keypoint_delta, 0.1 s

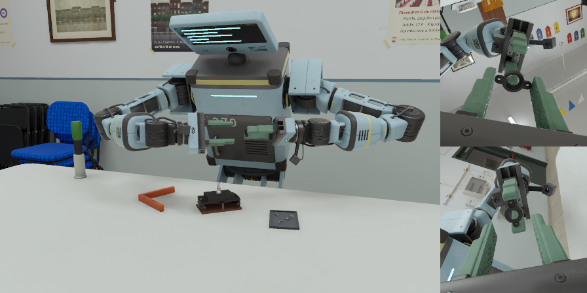R 27 170 1024, 99 0 11, 5 87 -50, 42. L 88 172 1032, -99 0 -11, 9 -50 -86, 41. Base. Camera 397, 0 20 98, 100 0 0

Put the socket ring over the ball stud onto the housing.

R503500501 L500500500499508513501492487 B500500500
